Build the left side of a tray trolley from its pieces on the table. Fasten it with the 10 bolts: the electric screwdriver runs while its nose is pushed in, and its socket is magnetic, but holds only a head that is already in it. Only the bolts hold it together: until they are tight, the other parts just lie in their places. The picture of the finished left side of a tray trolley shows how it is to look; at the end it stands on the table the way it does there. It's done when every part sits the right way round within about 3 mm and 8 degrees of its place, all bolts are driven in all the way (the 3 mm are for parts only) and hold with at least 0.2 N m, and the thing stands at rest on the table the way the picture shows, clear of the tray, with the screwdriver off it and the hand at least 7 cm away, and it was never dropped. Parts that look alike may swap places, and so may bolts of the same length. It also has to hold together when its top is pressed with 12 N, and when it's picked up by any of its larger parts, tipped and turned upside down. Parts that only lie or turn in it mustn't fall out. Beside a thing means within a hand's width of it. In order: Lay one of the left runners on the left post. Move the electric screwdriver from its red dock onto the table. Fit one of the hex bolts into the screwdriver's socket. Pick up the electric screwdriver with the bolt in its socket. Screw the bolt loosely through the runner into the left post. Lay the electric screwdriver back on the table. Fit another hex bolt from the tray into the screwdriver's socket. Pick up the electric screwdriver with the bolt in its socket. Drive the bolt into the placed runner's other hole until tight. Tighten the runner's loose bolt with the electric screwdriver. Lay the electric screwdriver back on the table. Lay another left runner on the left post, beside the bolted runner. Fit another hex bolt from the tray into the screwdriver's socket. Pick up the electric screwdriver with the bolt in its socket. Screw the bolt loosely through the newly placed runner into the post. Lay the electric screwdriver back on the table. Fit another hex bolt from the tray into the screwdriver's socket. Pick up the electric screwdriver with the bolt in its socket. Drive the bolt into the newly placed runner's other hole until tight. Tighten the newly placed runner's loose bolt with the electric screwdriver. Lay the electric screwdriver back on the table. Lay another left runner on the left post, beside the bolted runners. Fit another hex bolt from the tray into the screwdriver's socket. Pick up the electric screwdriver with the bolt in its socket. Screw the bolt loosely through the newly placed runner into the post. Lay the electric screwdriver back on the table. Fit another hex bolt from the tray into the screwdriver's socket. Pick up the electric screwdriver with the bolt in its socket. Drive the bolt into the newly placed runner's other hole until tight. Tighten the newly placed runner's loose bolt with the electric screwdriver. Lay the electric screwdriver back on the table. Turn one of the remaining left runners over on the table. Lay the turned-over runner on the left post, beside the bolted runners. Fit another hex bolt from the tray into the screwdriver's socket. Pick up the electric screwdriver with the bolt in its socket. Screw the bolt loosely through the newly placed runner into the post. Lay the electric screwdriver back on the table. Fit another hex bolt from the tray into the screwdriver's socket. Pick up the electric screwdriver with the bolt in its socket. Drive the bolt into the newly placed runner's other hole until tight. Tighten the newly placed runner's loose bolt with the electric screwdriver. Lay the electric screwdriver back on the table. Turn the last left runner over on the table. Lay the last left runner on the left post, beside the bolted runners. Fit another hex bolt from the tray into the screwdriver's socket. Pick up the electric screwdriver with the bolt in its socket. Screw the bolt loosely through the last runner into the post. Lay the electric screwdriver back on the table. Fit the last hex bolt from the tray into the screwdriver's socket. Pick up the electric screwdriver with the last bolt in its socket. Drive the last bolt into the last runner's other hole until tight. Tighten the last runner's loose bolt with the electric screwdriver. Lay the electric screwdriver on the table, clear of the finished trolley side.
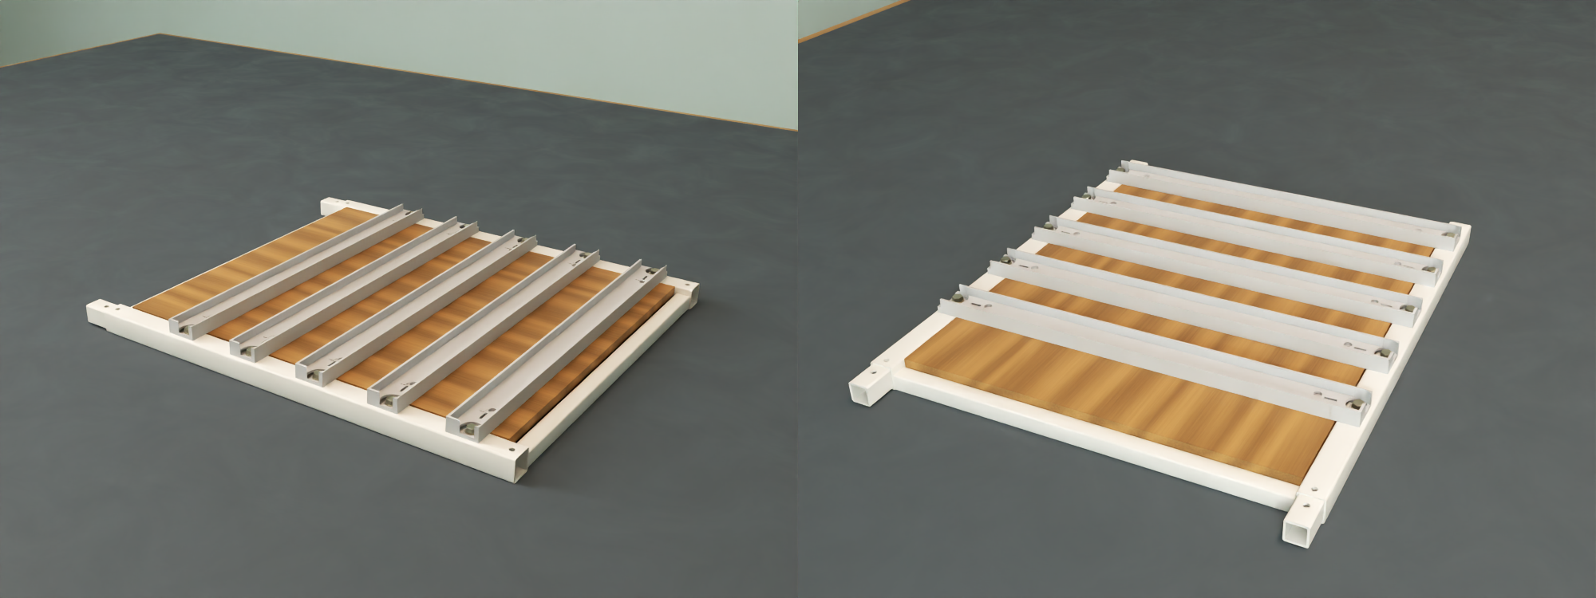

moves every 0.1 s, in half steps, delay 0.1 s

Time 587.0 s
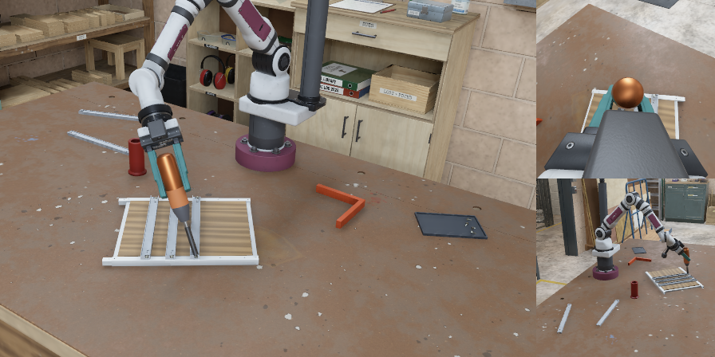C527 R463635493533566433406528480037

R500496500
hold
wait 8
R500494500
R499486501
R496478510500496503500
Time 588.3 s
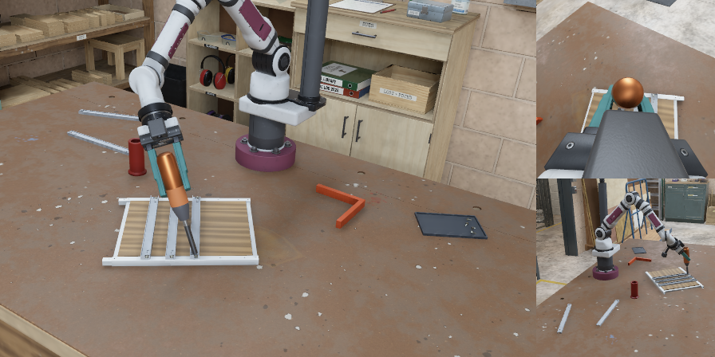C527 R463634493533567433406528480037

R491476527502486513500
R482478543505476521500
R472482551508468524500
R475488559508462527500
R494492577508458527500
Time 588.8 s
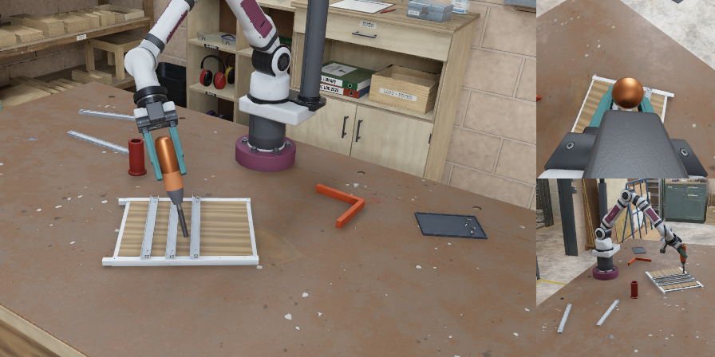C527 R459629503534575443408514463036

R512490590508456524500
R523490595509454519500
R530490597509454517500
R532490595508456512500
R532492589507460510500
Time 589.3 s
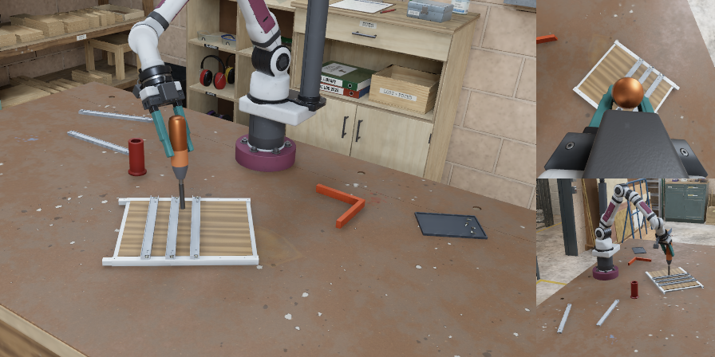C527 R463627527537585462428500430037

R530496582507464507500
R524502568506472503500
R514514543504482501500
R508522521503490500500
R503518508
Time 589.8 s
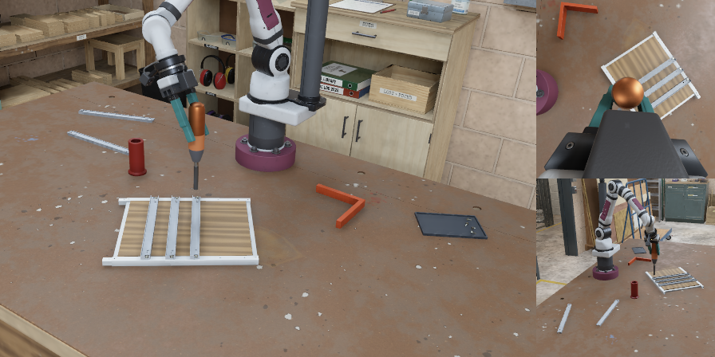C527 R469628544540588475447500415037

R500510503
hold
hold
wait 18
R500502500
R501506499
